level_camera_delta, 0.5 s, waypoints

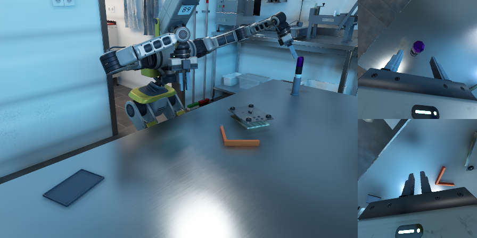R 21 349 1122, 6 98 -17, 94 0 33, 16. L 624 297 1544, 49 86 -15, -30 0 -95, 70. Base. Camera 521, 0 40 92, 100 0 0

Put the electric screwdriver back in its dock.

done
